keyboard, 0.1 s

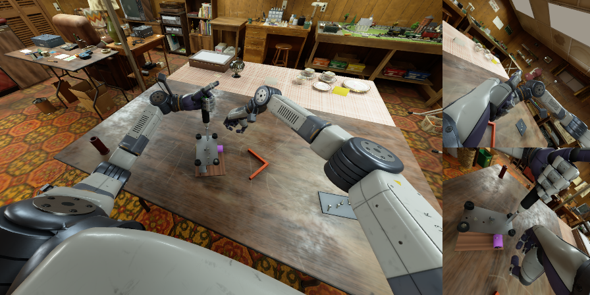R 60 483 509, 0 100 0, -89 0 46, 7, tips 18 32 106, 18 63 108, 6 44 74, -10 41 66, -21 39 60. L -13 326 483, 80 3 -60, -60 4 -80, 0, tips 65 -95 79, 22 -35 62, 5 -32 64, -11 -30 63, -28 -41 73. Base. Head 22 49. Camera 653, 0 76 65, 100 0 0

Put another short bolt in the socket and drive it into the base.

R> x1 L> d1
